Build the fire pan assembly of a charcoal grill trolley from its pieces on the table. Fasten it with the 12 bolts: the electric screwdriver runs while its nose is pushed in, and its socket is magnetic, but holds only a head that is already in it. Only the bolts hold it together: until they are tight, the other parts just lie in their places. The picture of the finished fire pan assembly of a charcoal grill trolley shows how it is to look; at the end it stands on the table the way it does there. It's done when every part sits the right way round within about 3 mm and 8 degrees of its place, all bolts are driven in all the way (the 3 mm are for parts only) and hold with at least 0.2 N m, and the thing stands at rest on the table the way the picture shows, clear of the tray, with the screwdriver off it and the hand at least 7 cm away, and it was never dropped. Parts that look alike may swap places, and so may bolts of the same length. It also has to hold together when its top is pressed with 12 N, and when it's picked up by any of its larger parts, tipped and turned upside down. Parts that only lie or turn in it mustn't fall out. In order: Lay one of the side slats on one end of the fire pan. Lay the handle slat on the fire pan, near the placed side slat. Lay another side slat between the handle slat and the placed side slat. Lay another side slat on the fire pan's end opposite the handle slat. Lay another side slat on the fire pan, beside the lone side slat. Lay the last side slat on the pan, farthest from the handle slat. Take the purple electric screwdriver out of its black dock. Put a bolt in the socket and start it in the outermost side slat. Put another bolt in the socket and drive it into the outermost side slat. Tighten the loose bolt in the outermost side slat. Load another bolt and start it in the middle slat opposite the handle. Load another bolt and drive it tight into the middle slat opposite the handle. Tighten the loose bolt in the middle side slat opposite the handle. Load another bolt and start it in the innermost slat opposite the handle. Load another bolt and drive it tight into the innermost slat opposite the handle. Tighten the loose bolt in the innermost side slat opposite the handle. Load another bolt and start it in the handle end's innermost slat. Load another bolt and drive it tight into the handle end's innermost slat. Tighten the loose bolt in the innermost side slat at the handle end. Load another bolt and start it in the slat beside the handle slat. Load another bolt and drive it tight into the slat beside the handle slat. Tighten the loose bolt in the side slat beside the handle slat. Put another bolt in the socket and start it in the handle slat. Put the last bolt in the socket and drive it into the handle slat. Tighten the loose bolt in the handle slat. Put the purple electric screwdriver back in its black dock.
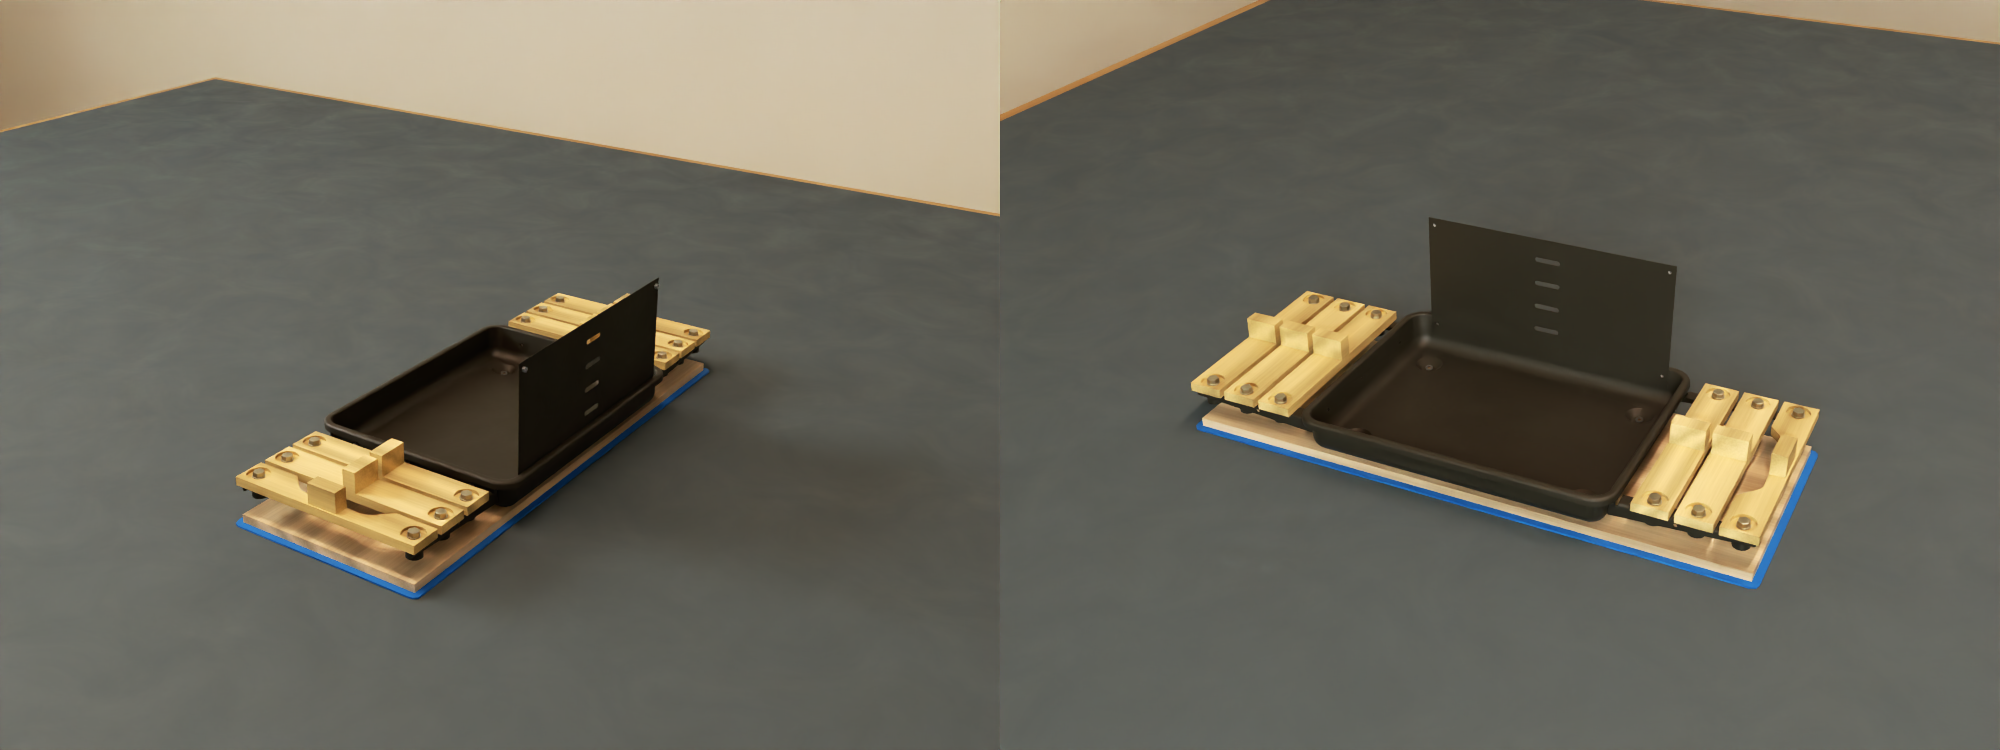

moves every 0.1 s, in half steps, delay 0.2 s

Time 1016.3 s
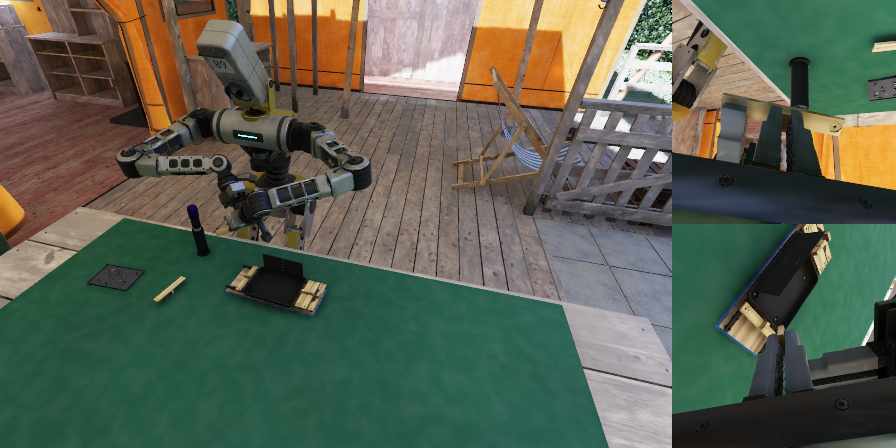C536 R428675484542569441554429455018e333636516 L421672476446571545427487433007e516622478

R497494505 L504496498
R490484512 L513486491499502502500
R487474518 L519480486489510502500
R484470518 L518486483472528506500
R479458515502502501500 L516496482460542510500
R475442506507504500500 L510504485456548510500
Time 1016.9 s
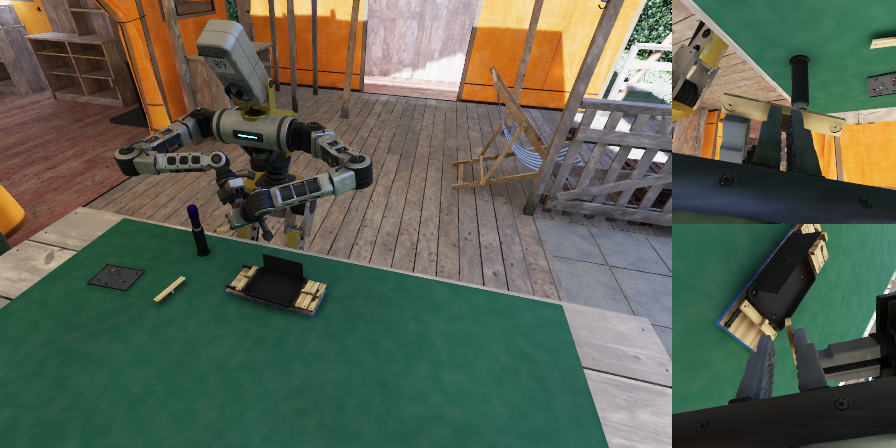C536 R427672485542569441554429456020e331634517 L422670475446571545426486434007e518621479

R465434495516510501500 L506510487456552510500e488490493
R447434483528520501500 L503514488459552509500
R430442479539528501500 L503518488460554508500
R417456485547534501500 L505522489461556506500
R410470493549540505500 L503520488462556504500
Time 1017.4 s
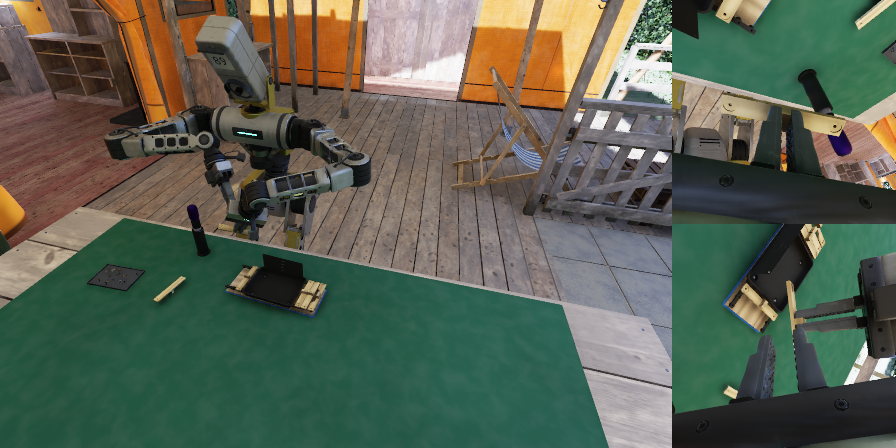C536 R417656486537576447550435443019e325621521 L425671470457583536410459486007e515619478

R409488502551544509500 L501520487465556504500
R409502513549546512500 L500522488467558503500
R405516527544546516500 L500526488468560501500
R408528541539544517500 L500526493469560500500
R416538551531538518500 L498526492471560498500e476496489
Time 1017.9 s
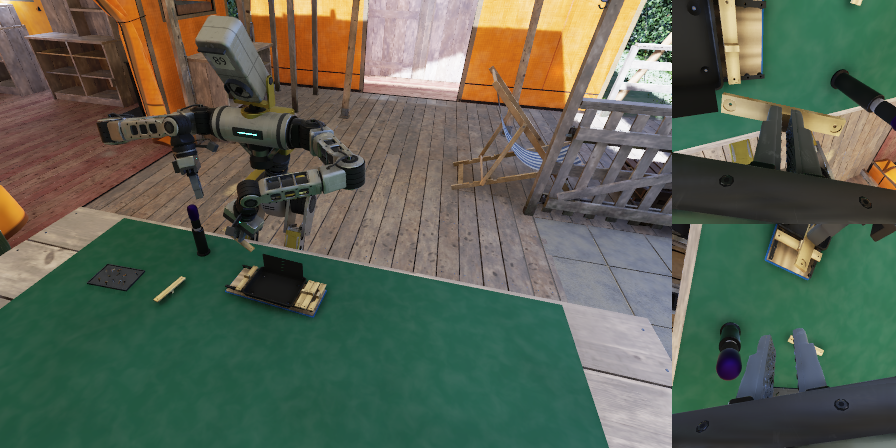C536 R393650485517596476523472407019e319613527 L426677467469592525421461548007e511620475

R425546555522528514500 L498528492473562495500
R433552554514516509500 L498528489475562494500
R436556552508508505500 L499532490478564493500
R442558546 L499534490478564493500
R453552537 L499536490479564492500
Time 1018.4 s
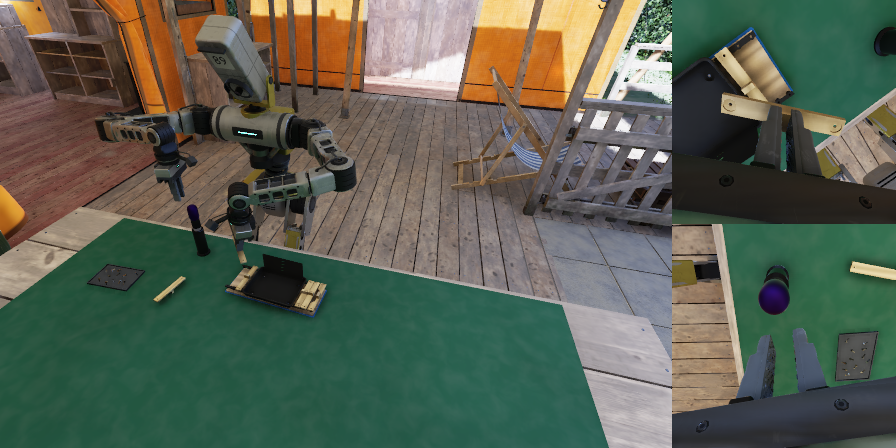C536 R373659497502600498495498400019e311616539 L425683465482597515458479588007e504621473

R466540524 L500540488483564489500
R481524512 L498544489486556489500
R493510503 L497552493491542492500
L497550498494526494500
R500500500 L498540499
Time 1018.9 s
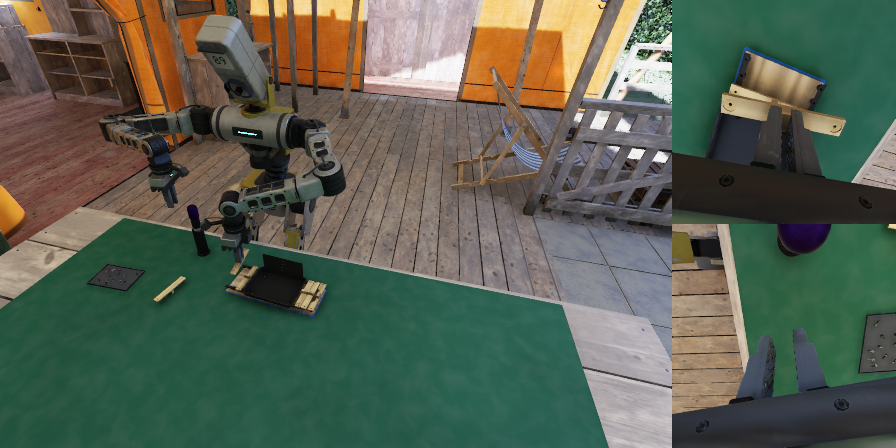C536 R360673507500600500493500400019e304622553 L425695461497600503521498598007e496624471

L498526499
hold
L500502500
hold
hold
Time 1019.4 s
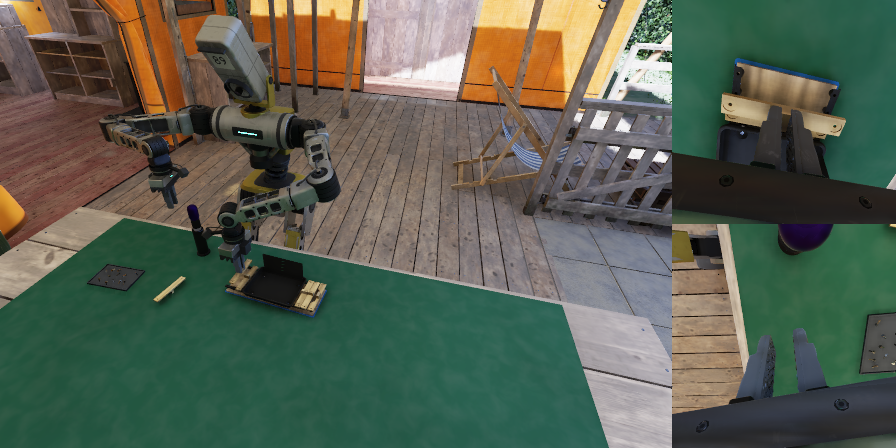C536 R360673508500600500493500400019e304622553 L424704461500600500532500595007e493628470

hold
hold
hold
hold
hold
L500500500500502500500
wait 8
L500502500
L498508499497500501500
L498514499
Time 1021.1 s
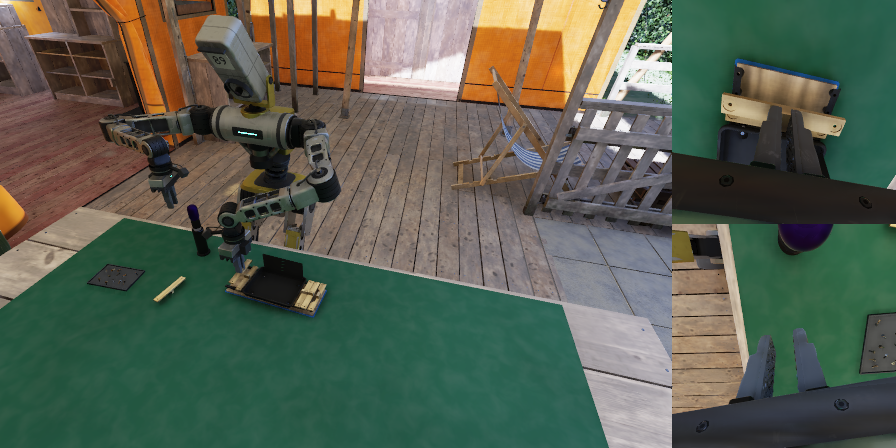C536 R360673508500600500493500400019e304622553 L424704461500600500532500595007e493628471

L498516499498500499500
L500516500
L500516500
L500514500
L500510500
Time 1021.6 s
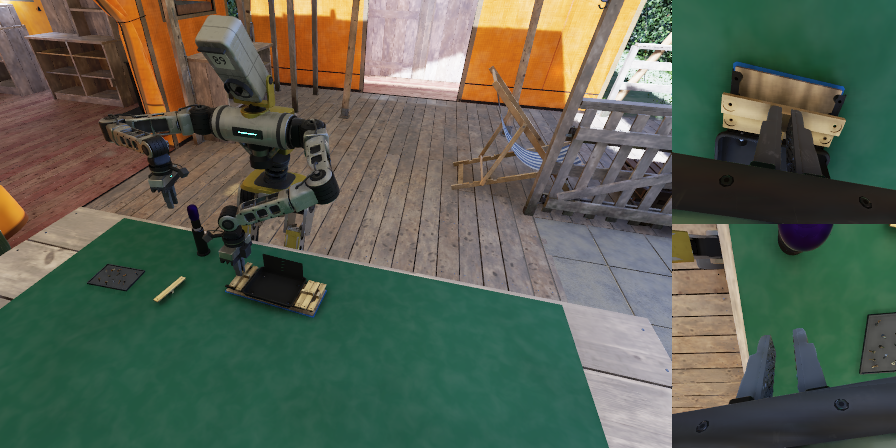C536 R359673508500600500493500400019e304622553 L424708461500600499532501595007e492629471

L500506500
hold
hold
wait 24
L500502500500500500515
hold
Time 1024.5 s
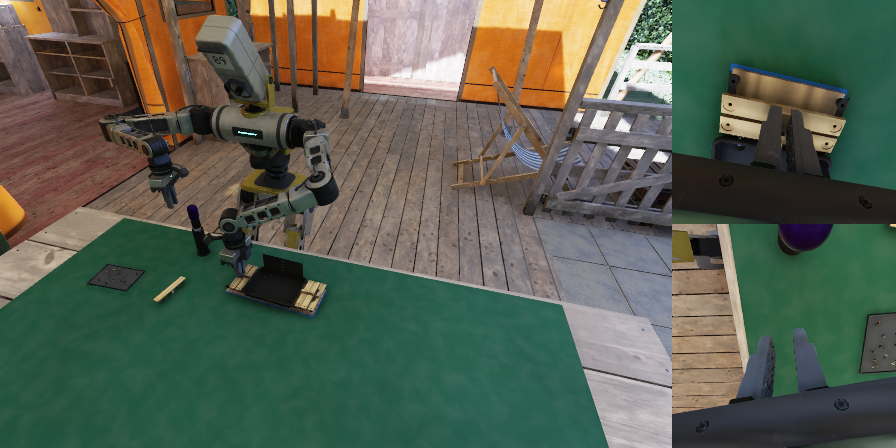C536 R360673508500600500493500400019e304622553 L424710461500600499532501595007e491631471

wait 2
L500498500
L500488500
L500478500
L500476500
L500478500
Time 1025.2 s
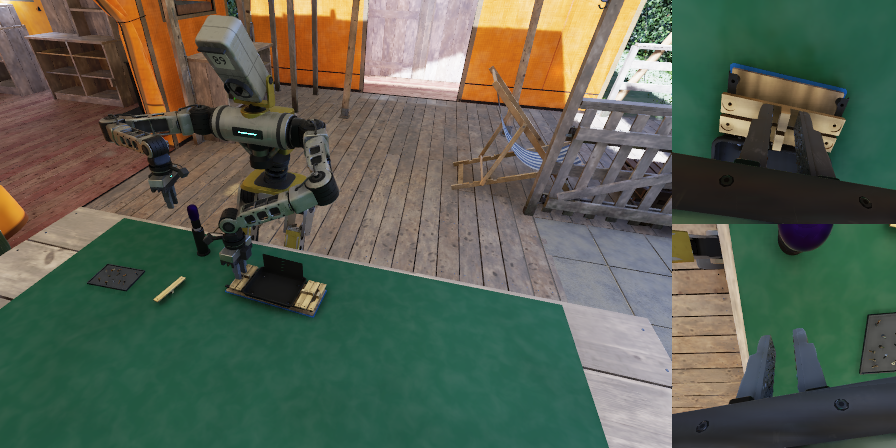C536 R360673508500600500493500400019e304622553 L424709461500600499532501595022e492630471

L500484500
hold
hold
hold
hold
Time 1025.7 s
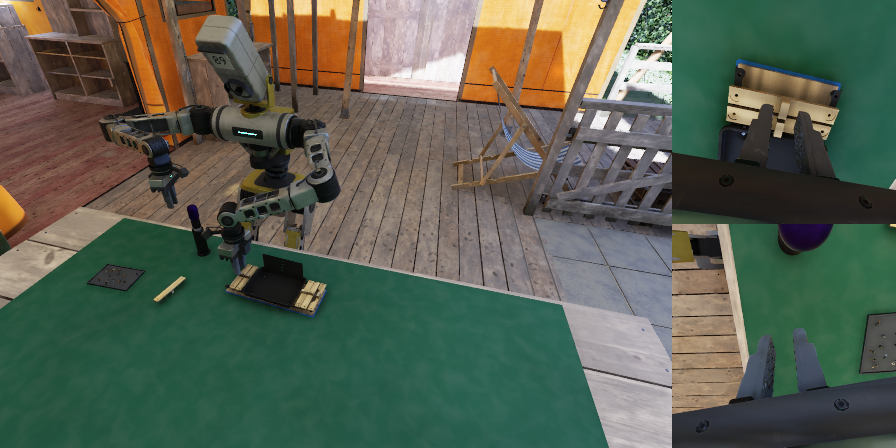C536 R360673508500600500493500400019e304622553 L424704461500600499532501595022e492628470

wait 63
L500492500
L500484500502500501500
L501496498
L503514499
L502516501501500498500
L500506500
